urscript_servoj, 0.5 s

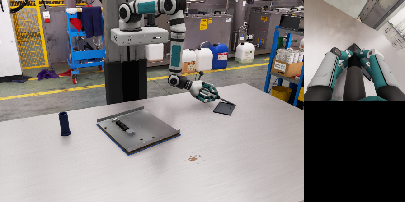R joints -23 73 109 -35 -71 107, 523 346 53, 48 80 -36, 75 -59 -30, 21, tips 0 -21 146, 20 -4 145, 11 14 146, -9 15 145, -18 -5 146. Torso joints 780. Base. Camera 1704 -528 650, -85 35 -40, 38 93 0
servoj([-0.4027, 1.2824, 1.9053, -0.6138, -1.2403, 1.8643])
rq_move(221)
set_thumb([0.000, -0.021, 0.146])
set_index([0.020, -0.004, 0.145])
set_middle([0.011, 0.014, 0.146])
set_ring([-0.009, 0.015, 0.145])
set_little([-0.018, -0.005, 0.146])
set_torso([0.780])
set_base([0.000, 0.000, 0.0000])

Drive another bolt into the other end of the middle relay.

servoj([-0.3751, 1.2504, 1.9653, -0.6355, -1.2556, 1.9615])
rq_move(220)
set_thumb([0.004, 0.012, 0.122])
set_index([-0.021, -0.007, 0.117])
set_middle([-0.013, -0.019, 0.109])
set_ring([0.013, -0.016, 0.111])
set_little([0.023, 0.009, 0.104])
